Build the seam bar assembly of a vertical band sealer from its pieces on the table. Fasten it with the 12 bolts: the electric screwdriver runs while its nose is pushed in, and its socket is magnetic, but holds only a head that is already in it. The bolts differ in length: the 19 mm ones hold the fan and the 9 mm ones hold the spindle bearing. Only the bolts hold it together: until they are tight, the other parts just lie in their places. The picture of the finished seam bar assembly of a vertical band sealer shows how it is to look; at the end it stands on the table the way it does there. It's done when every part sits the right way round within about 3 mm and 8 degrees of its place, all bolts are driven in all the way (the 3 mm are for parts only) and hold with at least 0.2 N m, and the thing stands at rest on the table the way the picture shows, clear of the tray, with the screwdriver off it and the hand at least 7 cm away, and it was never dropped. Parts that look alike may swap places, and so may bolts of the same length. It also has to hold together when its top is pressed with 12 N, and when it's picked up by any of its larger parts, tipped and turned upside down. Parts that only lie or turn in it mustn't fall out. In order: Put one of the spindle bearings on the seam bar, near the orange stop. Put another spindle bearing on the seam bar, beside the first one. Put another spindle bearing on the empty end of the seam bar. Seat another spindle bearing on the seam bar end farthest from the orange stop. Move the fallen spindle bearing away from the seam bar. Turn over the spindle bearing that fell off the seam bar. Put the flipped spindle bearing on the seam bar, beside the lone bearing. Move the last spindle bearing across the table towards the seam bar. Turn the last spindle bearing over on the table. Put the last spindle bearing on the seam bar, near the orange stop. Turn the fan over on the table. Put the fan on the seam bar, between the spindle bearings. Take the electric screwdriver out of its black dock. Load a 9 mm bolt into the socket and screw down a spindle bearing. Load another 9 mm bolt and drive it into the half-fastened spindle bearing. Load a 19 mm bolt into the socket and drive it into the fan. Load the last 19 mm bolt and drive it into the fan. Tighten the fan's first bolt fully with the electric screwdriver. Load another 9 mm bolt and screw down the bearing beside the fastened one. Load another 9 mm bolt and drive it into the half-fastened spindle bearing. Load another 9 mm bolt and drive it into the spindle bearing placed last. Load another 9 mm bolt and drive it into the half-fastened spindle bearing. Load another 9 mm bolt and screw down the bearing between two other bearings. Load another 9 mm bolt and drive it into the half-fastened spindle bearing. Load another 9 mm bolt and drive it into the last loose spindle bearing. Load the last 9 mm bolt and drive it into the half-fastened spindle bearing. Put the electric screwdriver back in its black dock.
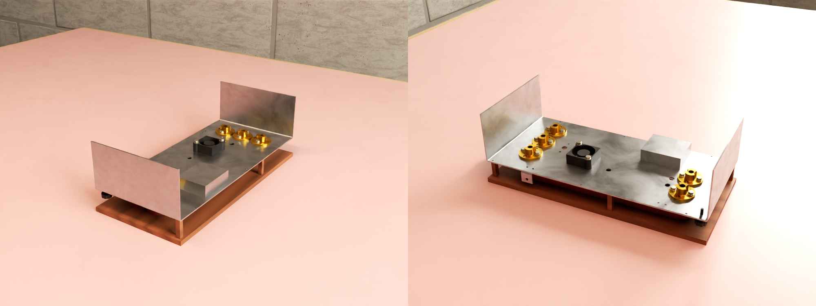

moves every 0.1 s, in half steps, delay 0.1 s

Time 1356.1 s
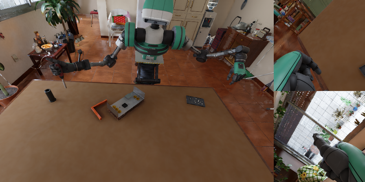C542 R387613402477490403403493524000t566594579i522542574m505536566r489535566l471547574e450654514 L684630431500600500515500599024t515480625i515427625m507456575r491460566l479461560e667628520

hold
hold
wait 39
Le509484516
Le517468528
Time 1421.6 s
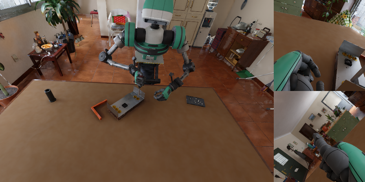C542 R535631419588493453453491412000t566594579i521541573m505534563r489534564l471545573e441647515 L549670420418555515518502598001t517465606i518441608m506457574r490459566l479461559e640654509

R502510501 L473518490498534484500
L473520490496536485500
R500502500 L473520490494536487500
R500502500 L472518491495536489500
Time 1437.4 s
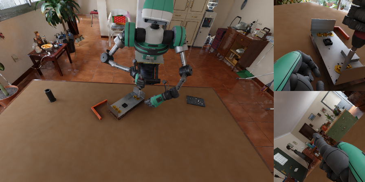C542 R537636419588493453453491412000t566594579i521540573m505534563r489534564l471545573e444650518 L537680416448570549569500573001t517465606i518441608m506457574r490459566l479461559e622648482

hold
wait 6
R500502500
R503504499
R503508499
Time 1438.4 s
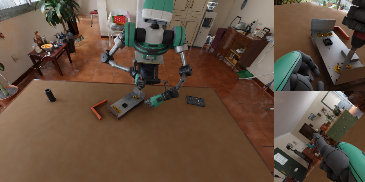C542 R537636419588493453453491412000t566594579i521540573m505534563r489534564l471545573e444650518 L537680416448570549569500573001t517465606i518441608m506457574r490459566l479461559e622648482

R504510498
R504512498l500499499
R504514498r500501497
R501514498
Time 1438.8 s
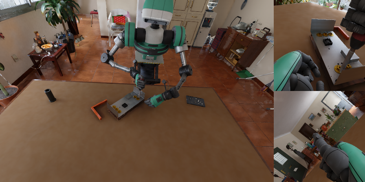C542 R537637419588494453453491412000t566594579i521540573m505534563r489534564l471544573e444651518 L537680416448570549569500573001t517465606i518441608m506457574r490459566l479461559e622648482

R500512500l500500498
hold
R501512498
hold
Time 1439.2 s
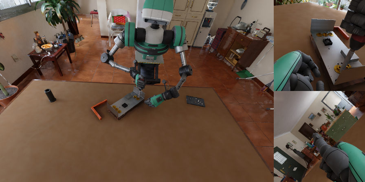C542 R537638419588495453453490412000t567594579i521540573m505534563r489534563l471544573e444650518 L537680416448570549569500573001t517465606i518441608m506457574r490459566l479461559e622648482

hold
hold
R498512499
hold
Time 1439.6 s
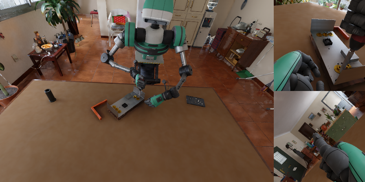C542 R538638419588495453453490412000t567594579i521540573m505534563r489534563l471544573e444650517 L537680416448570549569500573001t517465606i518441608m506457574r490459566l479461559e622648482

R498514499
hold
hold
hold
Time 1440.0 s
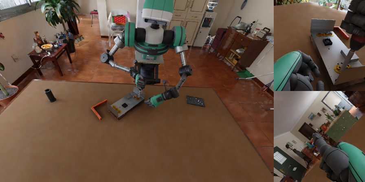C542 R538638419588495453453490412000t567594579i522540573m505534563r489534563l471544573e444650518 L537679416448570549569500573001t517465606i518441608m506457574r490459566l479461559e622648482

hold
hold
R499514497
hold
